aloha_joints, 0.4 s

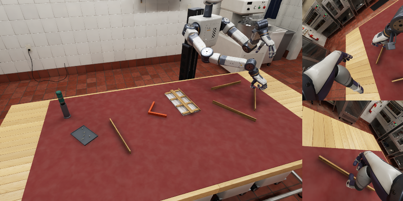R joints 70 13 -62 47 65 -56 -9, 754 -77 71, 0 0 -100, 82 58 0, 16, tips 17 25 106, 17 69 108, 7 43 74, -10 40 66, -21 39 60. L joints 63 10 -31 97 23 -113 34, 618 95 275, 0 0 -100, -100 0 0, 96, tips 15 12 123, 21 -106 124, 4 -106 125, -13 -107 122, -28 -104 102. Torso joints 630. Base. Camera 1350 -1371 833, -69 41 -59, 51 86 0
[1.093, 0.173, -0.533, 1.688, 0.395, -1.978, 0.598, 1.00, 0.015, 0.012, 0.123, 0.021, -0.106, 0.124, 0.004, -0.106, 0.125, -0.013, -0.107, 0.122, -0.028, -0.104, 0.102, 1.216, 0.229, -1.076, 0.815, 1.139, -0.973, -0.154, 0.17, 0.017, 0.025, 0.106, 0.017, 0.069, 0.108, 0.007, 0.043, 0.074, -0.010, 0.040, 0.066, -0.021, 0.039, 0.060, 0.630, 0.000, 0.000, 0.000]

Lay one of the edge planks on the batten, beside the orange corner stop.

[1.093, 0.173, -0.532, 1.688, 0.395, -1.979, 0.598, 1.00, 0.015, 0.012, 0.123, 0.021, -0.106, 0.124, 0.004, -0.106, 0.125, -0.013, -0.107, 0.122, -0.028, -0.104, 0.102, 1.182, 0.214, -1.075, 0.782, 1.131, -0.931, -0.178, 0.17, 0.017, 0.024, 0.106, 0.017, 0.070, 0.108, 0.007, 0.043, 0.074, -0.010, 0.040, 0.066, -0.021, 0.039, 0.060, 0.630, 0.000, 0.000, 0.000]
